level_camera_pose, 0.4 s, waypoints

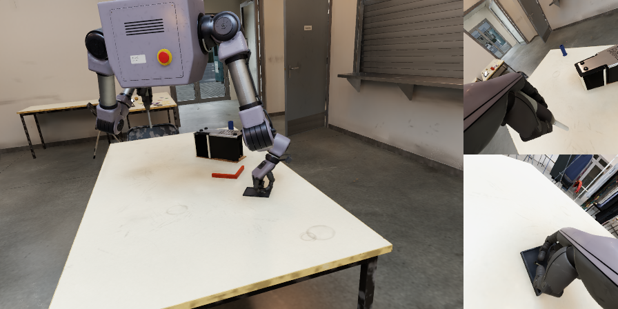R 98 587 1159, 4 100 -1, -93 4 -36, 2, tips 15 34 108, 22 59 110, 5 44 74, -11 40 66, -27 37 60. L -461 224 1569, 0 100 0, -20 0 -98, 25, tips 14 -18 124, 21 -57 126, 5 -58 125, -12 -43 56, -28 -40 50. Base. Camera 591, -2 33 94, 100 7 0
R524647540504600499407504464002t500500500i500500500m500500500r500500500l500500500 L385556642500600500480500402025t500500500i500500500m500500500r500500500l500500500 B500500500

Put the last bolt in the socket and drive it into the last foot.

R524648540504600499407504464002 L385556642500600500480500402010t505455482i498525488m500519489r500500499
